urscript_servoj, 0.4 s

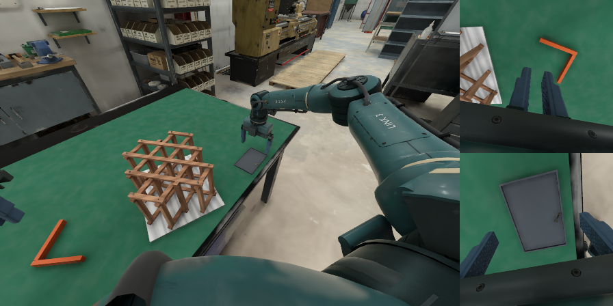R joints 91 37 -120 54 -71 67 73, 582 -358 85, 0 0 -100, -86 -50 0, 110. L joints 81 64 -66 115 -87 106 -139, 401 289 272, 1 0 -100, 17 99 0, 16. Torso joints 398. Base. Head -23 43. Camera 105 -33 571, 67 -29 -69, -39 -92 0
servoj([1.5800, 0.6486, -2.0911, 0.9480, -1.2440, 1.1651, 1.2697]) # right
rq_move(0) # right
servoj([1.4065, 1.1180, -1.1485, 2.0109, -1.5217, 1.8478, -2.4285]) # left
rq_move(218) # left
set_torso([0.398])
set_base([0.000, 0.000, 0.0000])
set_head([-0.4052, 0.7570])

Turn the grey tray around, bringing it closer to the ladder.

servoj([1.5032, 0.6204, -2.0936, 0.9331, -1.2618, 1.0884, 1.2922]) # right
set_base([0.000, 0.000, -0.0001])
set_head([-0.4022, 0.7558])
